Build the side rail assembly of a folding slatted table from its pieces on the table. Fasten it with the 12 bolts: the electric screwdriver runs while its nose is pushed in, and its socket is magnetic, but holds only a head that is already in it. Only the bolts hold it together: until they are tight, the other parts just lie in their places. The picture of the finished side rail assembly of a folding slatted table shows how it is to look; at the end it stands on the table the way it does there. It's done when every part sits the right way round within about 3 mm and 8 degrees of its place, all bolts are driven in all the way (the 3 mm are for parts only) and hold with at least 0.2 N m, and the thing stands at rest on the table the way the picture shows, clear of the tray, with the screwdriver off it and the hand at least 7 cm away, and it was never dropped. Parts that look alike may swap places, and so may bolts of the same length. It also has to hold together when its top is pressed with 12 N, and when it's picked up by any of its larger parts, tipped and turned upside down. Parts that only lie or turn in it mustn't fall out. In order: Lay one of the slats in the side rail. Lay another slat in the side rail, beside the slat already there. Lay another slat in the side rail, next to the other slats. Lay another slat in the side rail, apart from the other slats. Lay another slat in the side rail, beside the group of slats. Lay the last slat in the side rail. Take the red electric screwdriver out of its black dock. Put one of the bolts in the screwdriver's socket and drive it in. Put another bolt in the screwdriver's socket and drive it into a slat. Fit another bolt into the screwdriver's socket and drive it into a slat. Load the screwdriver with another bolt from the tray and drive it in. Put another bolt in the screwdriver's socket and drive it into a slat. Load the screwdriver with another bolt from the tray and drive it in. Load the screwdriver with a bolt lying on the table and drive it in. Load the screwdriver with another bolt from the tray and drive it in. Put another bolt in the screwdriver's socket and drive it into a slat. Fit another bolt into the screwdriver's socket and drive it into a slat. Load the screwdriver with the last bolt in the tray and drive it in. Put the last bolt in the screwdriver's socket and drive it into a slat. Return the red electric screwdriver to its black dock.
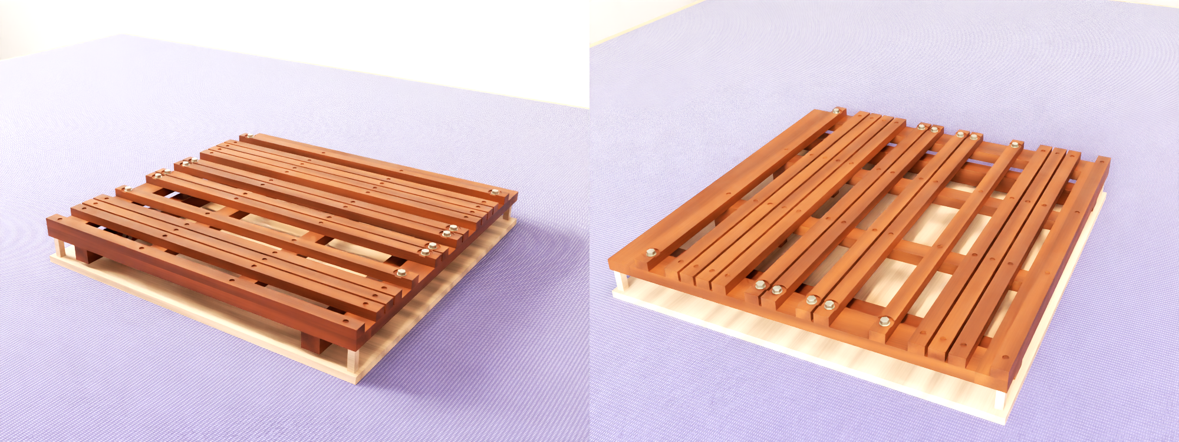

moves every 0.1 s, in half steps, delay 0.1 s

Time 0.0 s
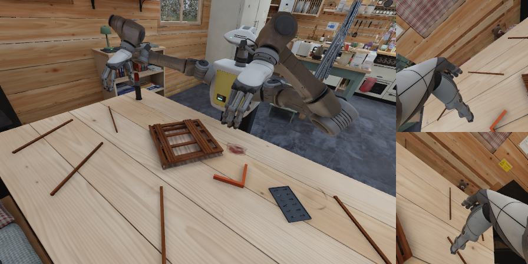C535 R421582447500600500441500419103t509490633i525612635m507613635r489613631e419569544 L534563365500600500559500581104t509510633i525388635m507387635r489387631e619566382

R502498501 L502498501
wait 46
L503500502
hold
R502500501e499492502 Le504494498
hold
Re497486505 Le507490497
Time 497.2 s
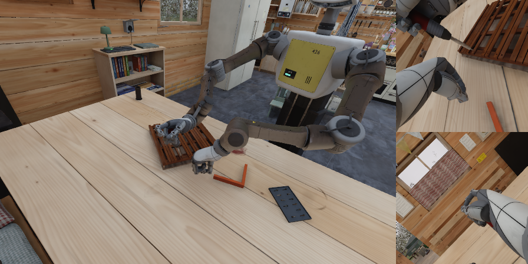C535 R492596370521505402404484478000t525584619i525593611m506550582r488544577e531573503 L517639375508600496599492488000t519455622i520444623m507452574r489455566e626578373

R503498502
hold
hold
hold
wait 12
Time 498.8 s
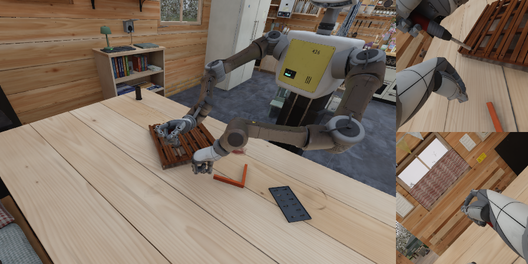C535 R492596370521505402404484478000t525584619i525593611m506550582r488544577e532573503 L517639375508600496599492488000t519455622i520444623m507452574r489455566e626578373

hold
hold
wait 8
R502498501
R502500501
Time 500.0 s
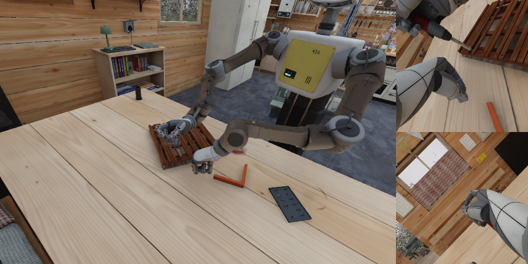C535 R492596370521505402404484478000t525584619i525593611m506550582r488544577e532573503 L517639375508600496599492488000t519455622i520444623m507452574r489455566e626578373

R502502501
hold
R502500504
hold
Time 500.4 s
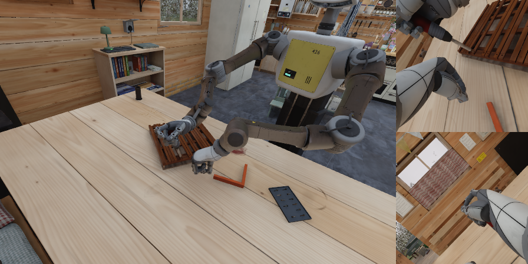C535 R492597369521506402404484478000t525584619i525593611m506550582r488544577e532574503 L517639375508600496599492488000t519455622i520444623m507452574r489455566e626578373

R502498504
hold
R504498505
hold
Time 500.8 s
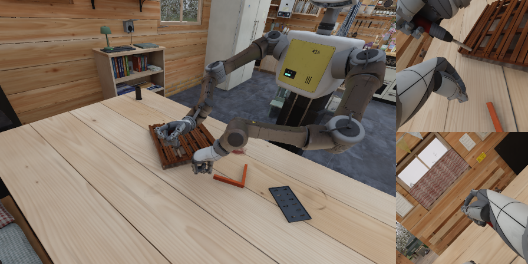C535 R492598370521506402404484478000t525584620i525593611m506550582r488544577e532574503 L517639375508600496599492488000t519455622i520444623m507452574r489455566e626578373

R504498505
R506494506499500502500m500500496
R509490512495500504500
R514486523489500507500
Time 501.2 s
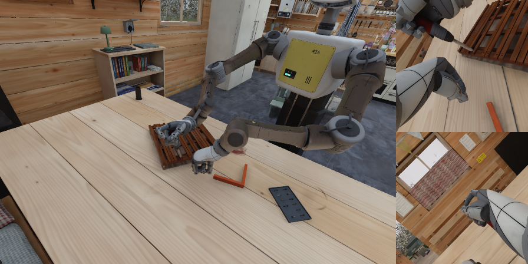C535 R493597371521504402404482478000t525584620i525593611m506550582r488544577e532576505 L517639375508600496599492488000t519455622i520444623m507452574r489455566e626578373

R518482532482500510500
R521478538478500513500
R523478539476500513500
R525482540476500513500
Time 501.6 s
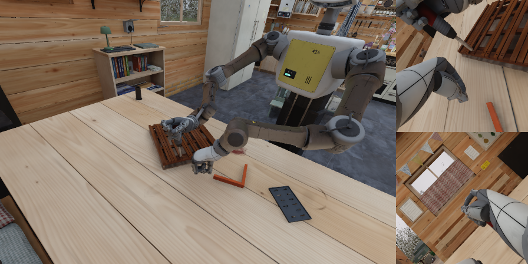C535 R496594378521492403406471482000t525584619i525593611m506550581r488543577e535586511 L517639375508600496599492488000t519455622i520444623m507452574r489455566e626578373

R527486540477500512500
R524488538478500510500e508518510
R522492534480498509500
R515496525486498508500m500500496
